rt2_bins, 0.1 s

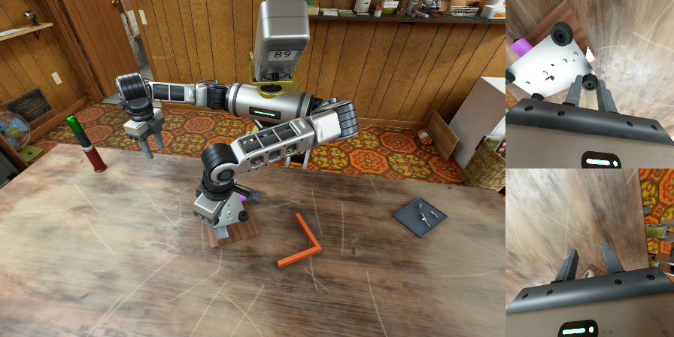R 379 -280 172, 0 0 -100, -100 0 0, 44. L 524 -1 131, -1 -20 -98, 100 -8 0, 27. Base. Camera 822 219 635, -69 -26 -68, -34 94 -1

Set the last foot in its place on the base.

0 128 128 128 128 128 128 152 128 128 126 128 128 128 255 128 128 128
